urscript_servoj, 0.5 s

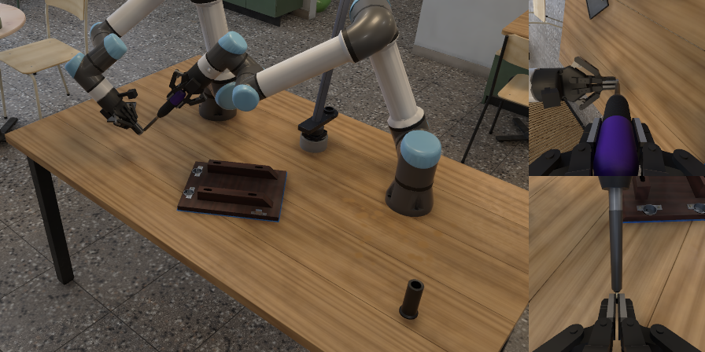R joints -30 11 115 89 71 23, 464 -409 868, -33 57 -76, 87 50 0, 2. L joints 54 26 94 163 87 86, 389 -283 996, 35 -57 -74, -37 64 -67, 31. Camera 1465 943 1866, -63 -50 -59, -64 77 4
servoj([-0.5253, 0.1994, 1.9997, 1.5536, 1.2362, 0.4080]) # right
rq_move(249) # right
servoj([0.9418, 0.4571, 1.6434, 2.8386, 1.5141, 1.4964]) # left
rq_move(162) # left

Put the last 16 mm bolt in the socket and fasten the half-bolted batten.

servoj([-0.5248, 0.1962, 2.0021, 1.5505, 1.2354, 0.4078]) # right
rq_move(255) # right
servoj([0.9371, 0.4566, 1.6473, 2.8461, 1.5048, 1.3419]) # left
rq_move(192) # left
